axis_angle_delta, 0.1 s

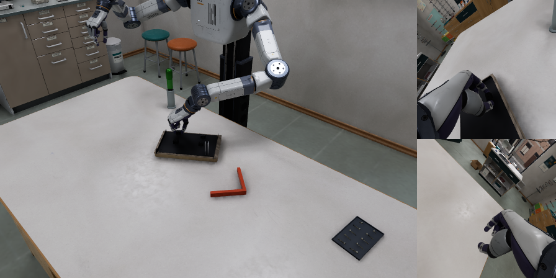R 549 -299 340, 0 0 -100, 98 18 0, 17, tips 15 24 125, 15 69 126, 6 44 74, -10 40 66, -21 39 59. L 535 202 55, -3 -2 -100, -59 81 0, 7, tips 15 -32 124, 16 -63 125, 7 -45 62, -10 -43 56, -22 -42 51. Base. Camera 1297 1085 856, -59 -55 -59, -68 73 0

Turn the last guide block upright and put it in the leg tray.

right position: 0.0 0.0 0.0; gripper: 1.7; thumb: 0.0 0.0 -0.1; index: -0.1 0.0 0.0; middle: 0.0 0.0 0.0; ring: 0.0 0.0 0.0; little: 0.0 0.0 -0.1
left position: 0.2 0.3 -0.6; gripper: 0.0; thumb: 0.2 -0.9 -0.3; index: 0.1 1.0 -0.3; middle: 0.0 0.0 0.1; ring: 0.0 0.0 0.0; little: 0.1 0.1 0.1
base: 0.0 0.0 0.0
